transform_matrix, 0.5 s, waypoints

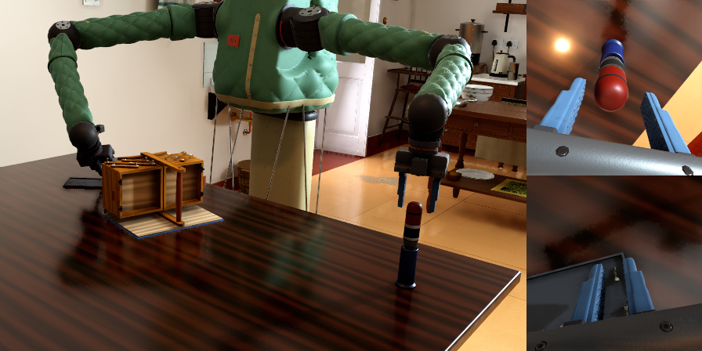R 623 -197 41, -62 -28 -73, -57 80 18, 20. L 650 925 202, 0 0 -100, -26 97 0, 59. Camera 1955 1449 631, -78 -57 -27, -60 80 5
right matrix: -0.541 -0.569 -0.619 0.623 -0.528 0.803 -0.276 -0.197 0.655 0.178 -0.735 0.041; gripper: 0.020
left matrix: -0.966 -0.259 0.002 0.650 -0.259 0.966 0.002 0.925 -0.003 0.001 -1.000 0.202; gripper: 0.059

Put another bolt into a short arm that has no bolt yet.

right matrix: -0.549 -0.571 -0.610 0.622 -0.513 0.807 -0.293 -0.196 0.659 0.152 -0.736 0.035; gripper: 0.012
left matrix: -0.966 -0.259 0.003 0.650 -0.259 0.966 0.002 0.925 -0.003 0.001 -1.000 0.202
